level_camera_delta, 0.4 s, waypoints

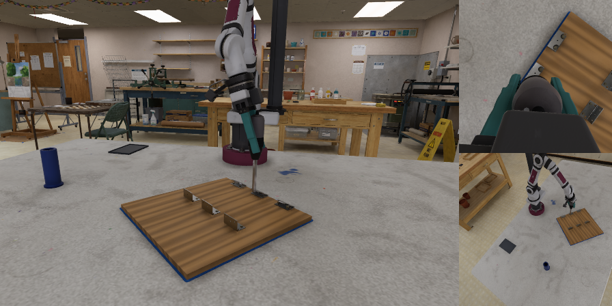R 73 157 667, 30 95 -12, -37 0 -93, 38. Camera 295, 0 26 97, 100 -2 0

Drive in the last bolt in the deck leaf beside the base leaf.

R500506501500500500490
